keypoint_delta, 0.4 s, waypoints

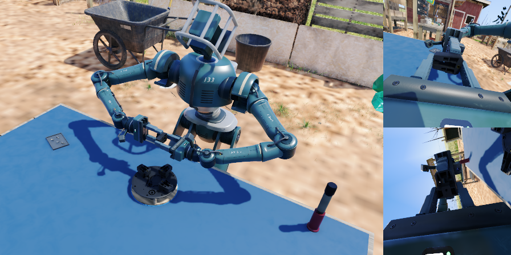R -79 768 1022, 87 0 -49, 0 100 0, 41. L -67 769 1002, -87 -1 48, 48 0 87, 56. Base. Camera 980, 4 57 82, 100 -7 0

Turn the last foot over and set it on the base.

R500500500500482500500518500 L500499500496502493505502508 B500500500
